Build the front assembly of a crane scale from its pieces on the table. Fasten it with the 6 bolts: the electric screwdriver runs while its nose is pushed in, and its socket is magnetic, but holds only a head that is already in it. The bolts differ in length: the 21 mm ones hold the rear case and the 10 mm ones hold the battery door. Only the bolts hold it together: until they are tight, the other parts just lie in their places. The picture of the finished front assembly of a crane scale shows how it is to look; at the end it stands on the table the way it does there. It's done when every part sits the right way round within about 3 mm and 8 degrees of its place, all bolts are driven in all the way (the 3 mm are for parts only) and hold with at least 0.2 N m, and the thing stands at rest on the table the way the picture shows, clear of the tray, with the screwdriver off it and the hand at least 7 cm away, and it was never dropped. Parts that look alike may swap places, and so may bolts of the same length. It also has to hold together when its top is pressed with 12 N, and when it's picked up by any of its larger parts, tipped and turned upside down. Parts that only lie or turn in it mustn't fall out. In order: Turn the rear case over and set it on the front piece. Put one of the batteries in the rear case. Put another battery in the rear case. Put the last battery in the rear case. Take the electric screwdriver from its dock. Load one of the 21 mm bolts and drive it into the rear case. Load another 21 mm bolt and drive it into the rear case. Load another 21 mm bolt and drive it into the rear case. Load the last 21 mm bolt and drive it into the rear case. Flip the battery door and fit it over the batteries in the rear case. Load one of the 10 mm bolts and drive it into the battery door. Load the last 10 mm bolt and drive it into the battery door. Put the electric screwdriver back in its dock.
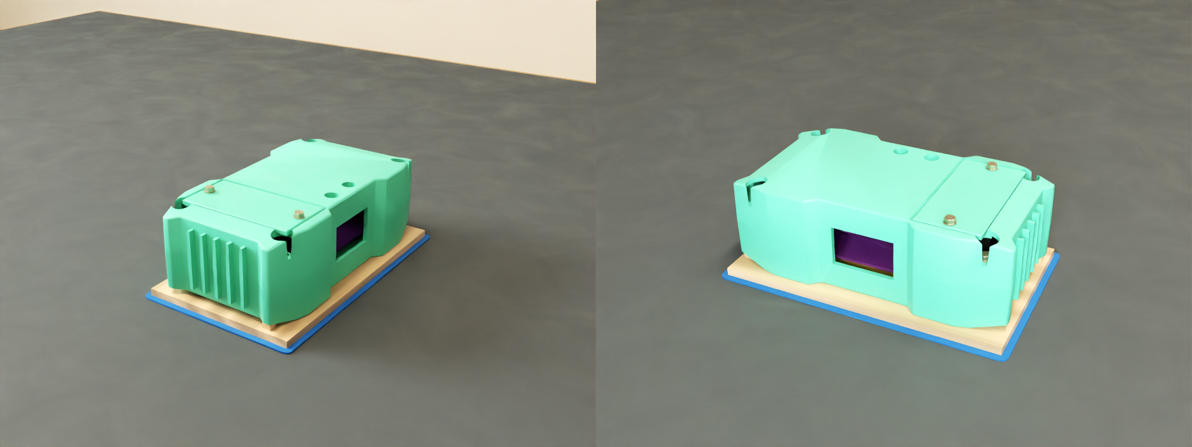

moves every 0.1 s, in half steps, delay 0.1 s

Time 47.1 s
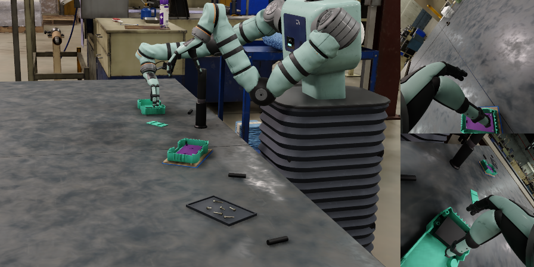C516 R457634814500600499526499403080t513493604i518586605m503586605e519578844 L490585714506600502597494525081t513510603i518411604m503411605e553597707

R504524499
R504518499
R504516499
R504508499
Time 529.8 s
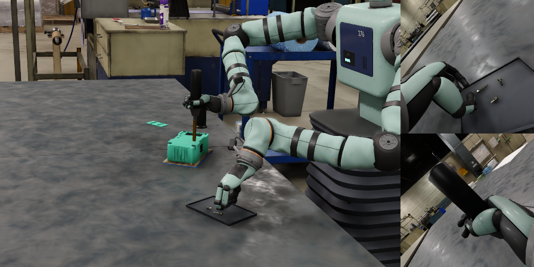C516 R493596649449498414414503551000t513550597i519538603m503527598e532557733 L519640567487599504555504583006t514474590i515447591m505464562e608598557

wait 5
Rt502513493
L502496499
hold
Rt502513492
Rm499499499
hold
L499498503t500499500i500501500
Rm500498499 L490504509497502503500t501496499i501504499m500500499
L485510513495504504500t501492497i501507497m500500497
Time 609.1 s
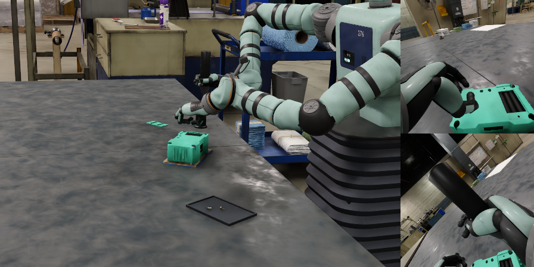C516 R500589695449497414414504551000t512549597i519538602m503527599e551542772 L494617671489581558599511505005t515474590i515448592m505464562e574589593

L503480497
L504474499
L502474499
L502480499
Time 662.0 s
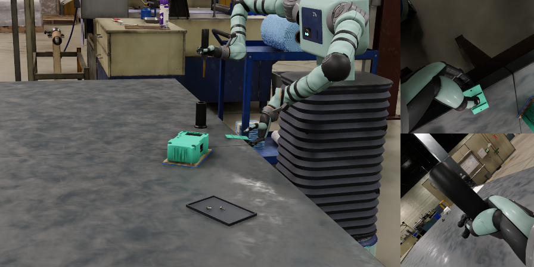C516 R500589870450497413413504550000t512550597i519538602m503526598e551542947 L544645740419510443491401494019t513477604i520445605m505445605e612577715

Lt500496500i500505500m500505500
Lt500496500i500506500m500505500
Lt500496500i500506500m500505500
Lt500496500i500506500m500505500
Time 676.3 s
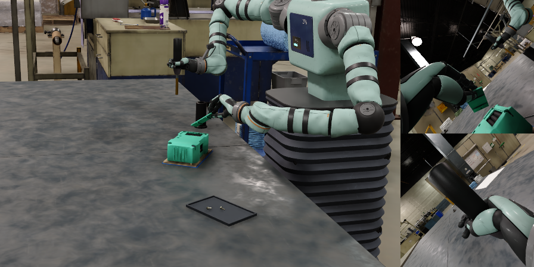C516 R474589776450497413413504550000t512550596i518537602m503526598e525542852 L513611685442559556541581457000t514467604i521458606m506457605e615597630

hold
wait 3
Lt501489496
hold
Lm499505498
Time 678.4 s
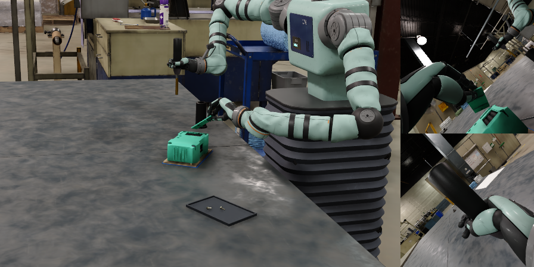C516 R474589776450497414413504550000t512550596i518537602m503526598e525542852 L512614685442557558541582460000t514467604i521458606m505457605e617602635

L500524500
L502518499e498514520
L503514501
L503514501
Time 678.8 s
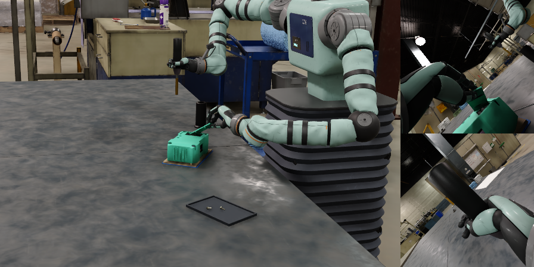C516 R474589775450497414413504550000t512550596i518537602m503526598e525542852 L512620685443557559540582459000t514467604i521458606m505457605e616605639

L502514499
L501512497t500489496
L502514499
L503514501
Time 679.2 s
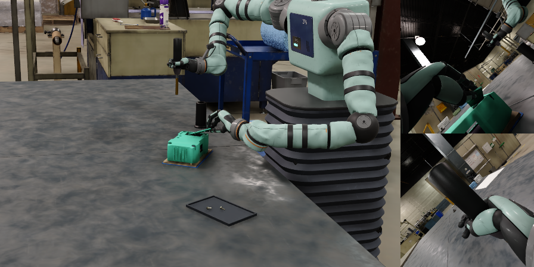C516 R474589776450497414414504550000t512550596i518537602m503526598e525542852 L512623685443557559540582459000t513467604i521458605m505457605e616607641

L502512499m500504498
L501512497499500498500
L502510499
Lt501487495
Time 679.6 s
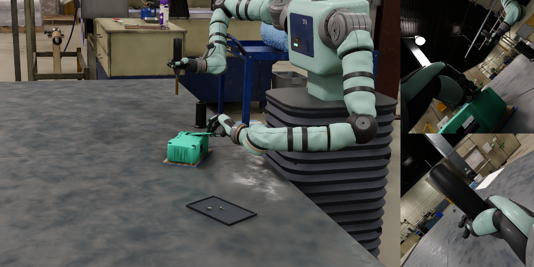C516 R474589776450497414413504550000t512550596i518537602m503526598e525542852 L512626685443557559540582459000t513468604i521458605m505456605e616608643

Rt502513492
Lm499506497
hold
Rt502512493
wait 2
Lt501491497i498504498m500504498
Lt500497499i499501499m500502499
Lt500501500i500499500m500499500
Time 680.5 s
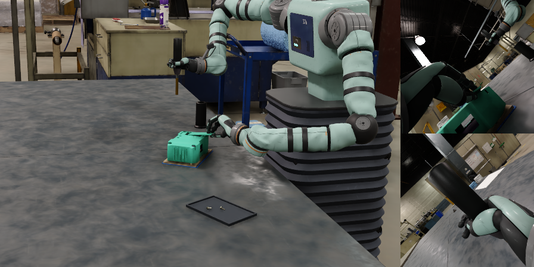C516 R474589776450497414413504550000t512550596i518537602m503526598e525542852 L512627685443557559540582459000t513468604i521457606m505456605e616608643

Lt500501500
Lt500501500i500499500m500498500
Lt500502500i500498500m500497500
Lt500504499i500494500m500495500
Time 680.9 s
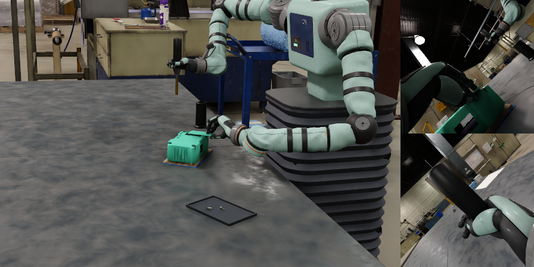C516 R474589775450497414413504550000t512550596i518537602m503526598e525542852 L512627685443558559540582459003t513471605i521456606m505454605e616608643

Li500491500
Lt500502500i499493500
Lt500499500i499498500
Lt500502500i499497500m500496500
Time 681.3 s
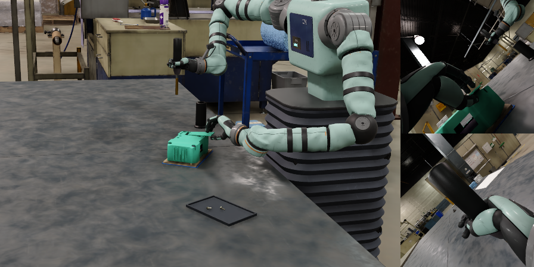C516 R474589776450497414413504550000t512550596i518537602m503526598e525542852 L512627685443558559540582459013t513474604i520448606m505450605e616608643

Lt500503500i500496500m500495500
hold
Li500498500
L504496499
L511496490
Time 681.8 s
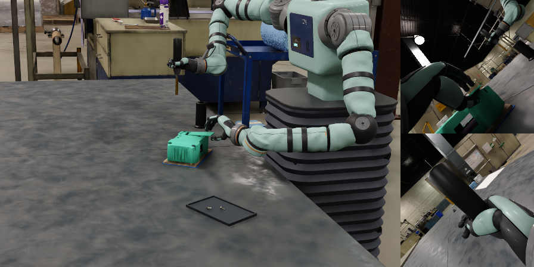C516 R474589776450497414413504550000t512550596i518537602m503526598e525542852 L512627685443558559540581459019t513477604i520444606m505445605e616608643

L520494483
L520476485
L513456489498504501500t500497500i500503500m500503500
L495456497485516499500i500502499m500502499
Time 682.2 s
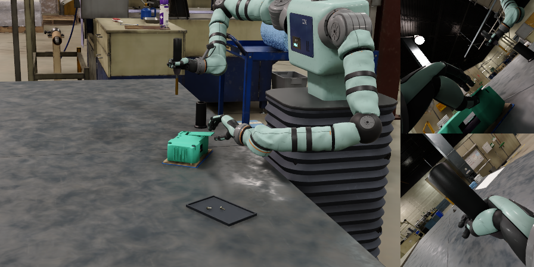C516 R474589776450497413413504550000t512550596i518537602m503526598e525542852 L515625682443558559541581458020t513477604i520444605m505445605e619607641

L479466507473528494500t501493499i500504499m500503499
L472480511468532492500t501489497i499506498m500505498
L472490511466534492500t501493498i500503499m500503499
L474492511465534490500t500494498i500503499m500503499
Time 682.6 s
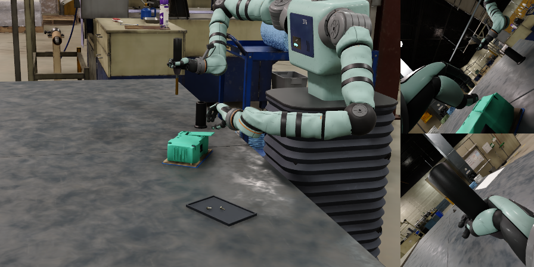C516 R474589775450497414414504550000t512550596i518537602m503526598e525542852 L512619683456570556534571439009t513470603i520449604m505449604e608597630

L475492513465534490500t500499500i500501500m500501500
L475492513466534492500t500497499i500502500m500502500
L473494513466534492500t500500501i500501500m500501500e405446500
L473494515465534490500t500497499i500502500m500502500
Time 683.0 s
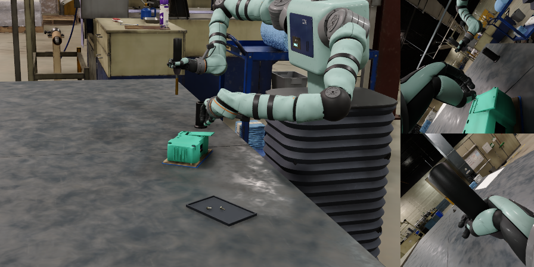C516 R474589775450497414414504550000t512550596i518537602m503526598e525542852 L506618686474585545519550416001t514465602i520452604m505451603e588586625

L473494515465534490500t500500501i500501500m500501500
L474494517466534492500t499507503i500497502m500498502
L474494517466534492500t499508503m500497502
L476494516466534492500
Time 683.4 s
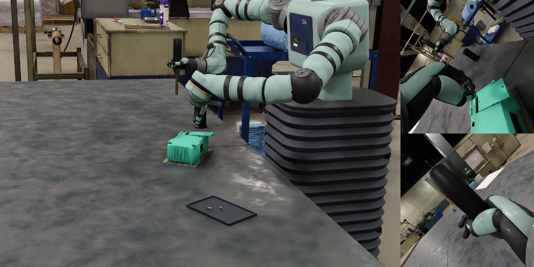C516 R474589775450497414414504550000t512550596i518537602m503526598e525542852 L500619688490596526497526403001t513466603i520452604m505452604e569576629

L478494516466532492500t500503500
L481496513473524494500
L488496508480518496500
L497496503
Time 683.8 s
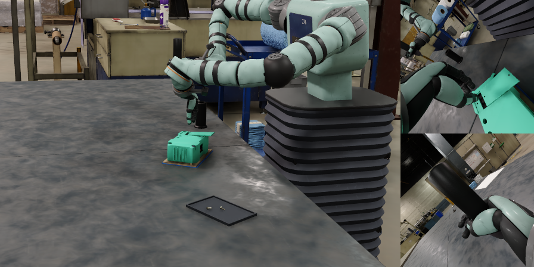C516 R474589776450497414414504550000t512550596i518537602m503526598e525542852 L495619691500600504475504403009t513472604i520449606m505450605e553568639

hold
L504496499500500500500
hold
hold
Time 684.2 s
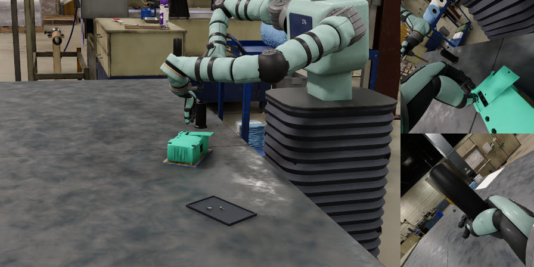C516 R474589776450497414413504550000t512550596i518537602m503526598e525542852 L494618691501600499471500404010t513472604i520449606m505450605e551566642

hold
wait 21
Lm500499500
L504498499500492500500t500504500i500496500m500496500
L508500498500480500500t500501500i500498500m500498500
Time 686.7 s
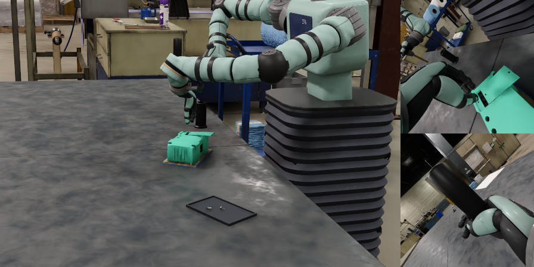C516 R474589776450497414413504550000t512550596i518537602m503526598e525542852 L494618691501600499471500404010t513472604i520449606m505450605e551566642

L511500496501468502500t500505500i500495500m500495500
L513500496501456502500t500506500i500494500m500494500
L515502493502448499500
L515502493502444499500t500505500i500495500m500495500
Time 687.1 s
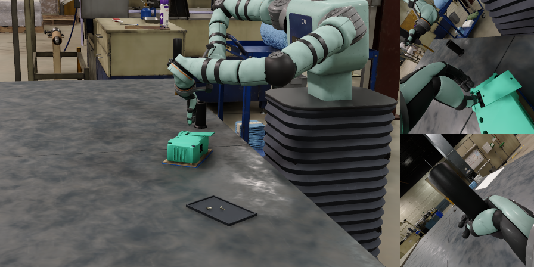C516 R474589776450497413413504550000t512550596i518537602m503526598e525542852 L495619691501600499495499400020t513477604i520444606m505444605e556568636

L515502495501444502500t500504500
L515502495501446502500t500505500i500496500m500495500
L515502495503444501500t500504500i500496500
L516502497503442501500t500504500i500495500m500495500
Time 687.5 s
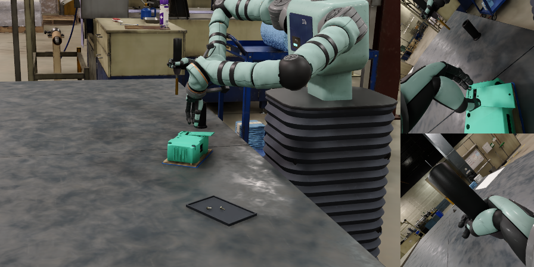C516 R474589776450497413413504550000t512550596i518537602m503526598e525542852 L498620690501600500537500407031t512482604i520439606m505439605e565568628

L518504496501440502500t500504500
L517504494500438500500t500504500i500496500m500496500
L517504494500438500500t500505500i500496500m500496500
L516506497501440502500t500505500i500496500m500495500
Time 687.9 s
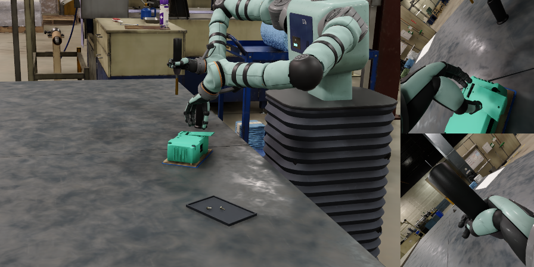C516 R474589776450497413413504550000t512550596i518537602m503526598e525542852 L501621689500600501574501433041t512487604i520434606m505434605e571567623

L512508498501448502500t500505500i500496500
L508512498501460502500t501509500i500492500m500492500
L506516498501476502500t501513500i500487500m500488500
L506516498t500513500i500486500m500489500
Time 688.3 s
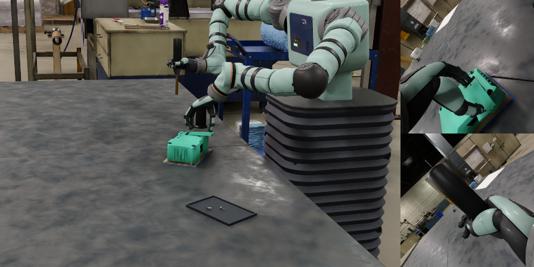C516 R474589776450497414413504550000t512550596i518537602m503526598e525542852 L504624689499600501594502466053t512494604i520428606m505428606e574573624

L502510499t500502500i500499500m500498500
L496504501500500500500t500502500i500499500m500497500
L492500502500498500500
L490498503
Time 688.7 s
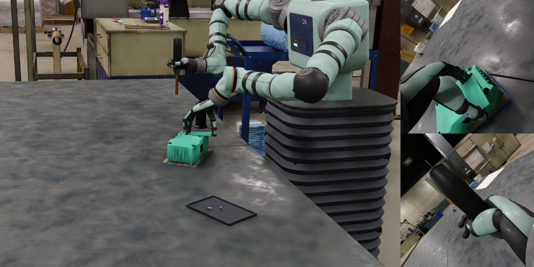C516 R474589776450497414413504550000t512550596i518537602m503526598e525542852 L503627689498600501595502470072t513504605i520419606m505419606e575576625

L490496503
L490496503i500499500
L492496502500498500500t500498501i500499500m500501500
L493496504t500493501i500502500m500503500
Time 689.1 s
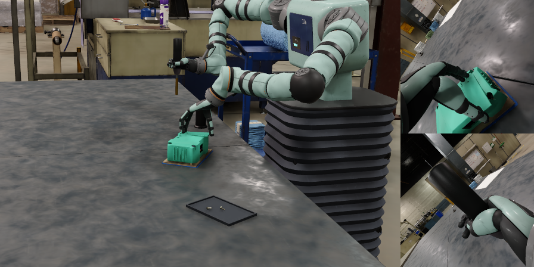C516 R474589776450497414413504550000t512550596i518537602m503526598e525542852 L501627689498600501595502470077t513506605i520416606m505416606e573576626

L491496505
L490498503500498500500i500502500
L494498502
Rt504512493m499494495 L498498501t500498500i500501500
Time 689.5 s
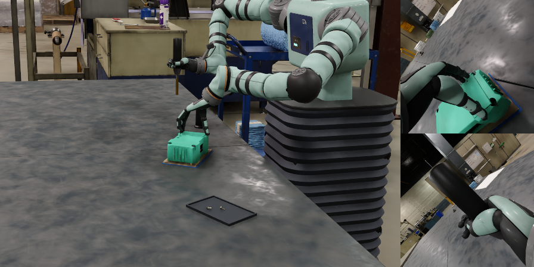C516 R474589776450497414414504550000t513553593i518537601m503527598e525542852 L498627690499600501596501472069t513500606i520418606m505419606e571576628

Rt503507499i497486494 Lt500499500m500501500
Rt504511492i498493496m499495496 Lt500498500i500502500m500502500
Rt505514490i498493497m500499500
Rt505514489m500500501 Lt500497500
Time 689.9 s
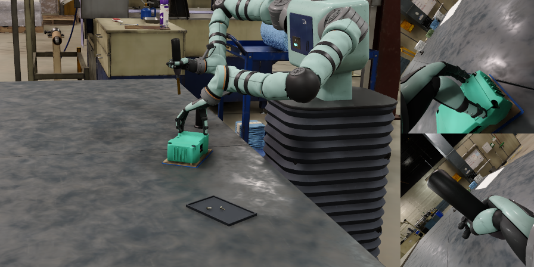C516 R474589776450497414413504550000t513554594i517534600m503525597e525542852 L498627691499600501596501472067t513499606i520420606m505420606e570576628

Ri498493496 Li500501500m500501500
Rt504513490i497491495m499498499 Lt500497500m500501500
Rm499498498 L502498499t500497500i500501500m500501500
Lt500496500m500501500
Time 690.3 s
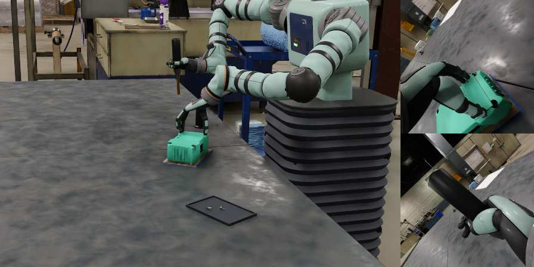C516 R474589776450497414413504550000t514556593i518535601m503527599e525542852 L498627691499600501596501472065t513498606i520421606m505421606e570576628

Rt504513490m500498499 Lt500504499i500498500m500498500
Rm500499500 Lt500505499
Rt504513489 L502498499t500509499i500496500m500496500
Lt500508499m500496500
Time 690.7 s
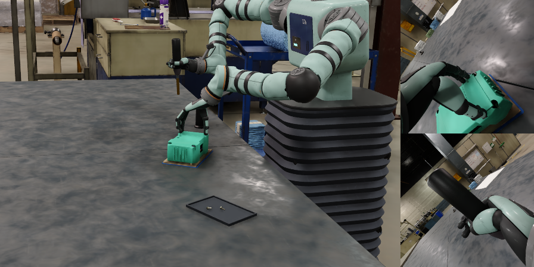C516 R474589776450497414413504550000t514556592i518535601m503527599e525542852 L498627691499600501596501472069t513501605i520419606m505420606e570576628

Rt504513489 Lt500501500m500499500
L502496499501500502500
Lt500492501i500502500m500504499
Rm500499499 Lt500493501m500504500
Lt500494501i500502500
